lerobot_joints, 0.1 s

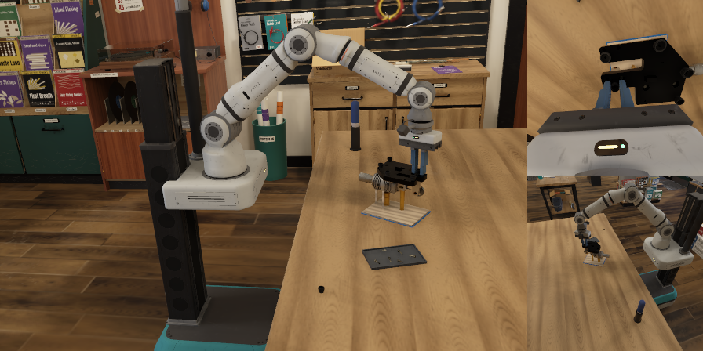R joints 11 42 78 0 60 -68, 685 -123 160, 0 0 -100, -84 55 0, 15. Torso joints 455. Base. Camera 529 -1617 758, -19 91 -38, 98 18 -7
{"j1.pos": 11.2, "j2.pos": 42.5, "j3.pos": 77.5, "j4.pos": 0.0, "j5.pos": 60.1, "j6.pos": -68.2, "grip.pos": 14, "t1.pos": 455.0, "forward.pos": 0.0, "left.pos": 0.0, "turn_left.pos": 0.0}

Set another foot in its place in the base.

{"j1.pos": 11.2, "j2.pos": 42.5, "j3.pos": 77.8, "j4.pos": 0.0, "j5.pos": 59.7, "j6.pos": -68.3, "grip.pos": 27, "t1.pos": 454.8, "forward.pos": 0.0, "left.pos": 0.0, "turn_left.pos": 0.0}
